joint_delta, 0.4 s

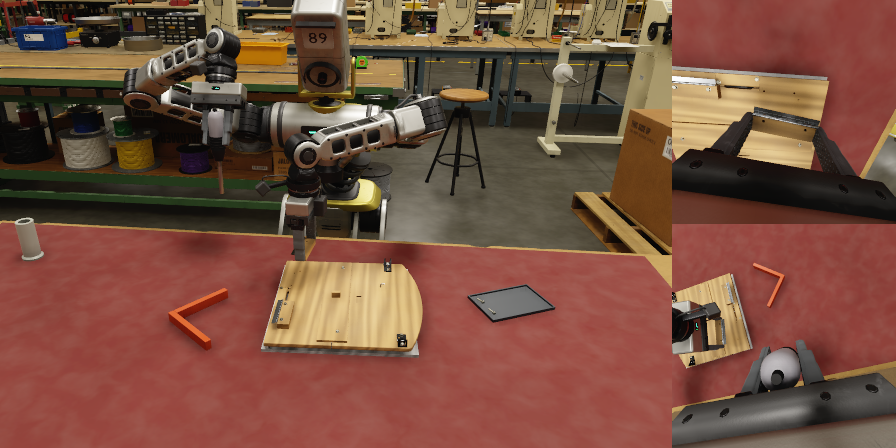R joints 125 49 -80 113 -78 103 -114, 398 -189 294, 44 0 -90, 0 -100 0, 33. L joints 111 10 -109 75 -66 82 145, 489 22 98, -1 1 -100, -100 8 1, 79. Torso joints 247. Base. Camera 1506 226 628, -90 -12 -42, -14 99 0

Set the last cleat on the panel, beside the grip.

R501500501500501500500491 L451449474442486458583491
